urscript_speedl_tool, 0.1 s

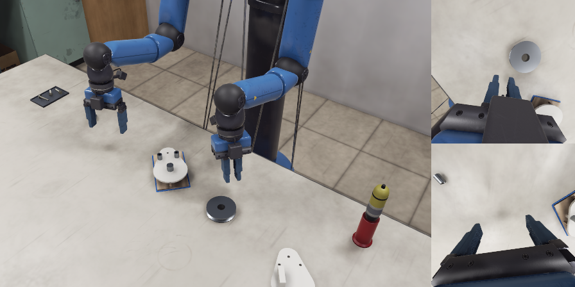R -326 737 957, -2 100 -10, 96 0 -29, 94. L 47 755 759, 5 98 -19, -96 0 -27, 21. Base. Camera 818, 0 65 76, 100 0 0

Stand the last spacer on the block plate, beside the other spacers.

speedl(in_tool([0.000, 0.000, 0.000, 0.00, 0.00, 0.00]), a=5) # right
rq_move(0) # right
speedl(in_tool([0.000, 0.000, 0.000, 0.00, 0.00, 0.00]), a=5) # left
rq_move(199) # left
set_base([0.000, 0.000, 0.00])
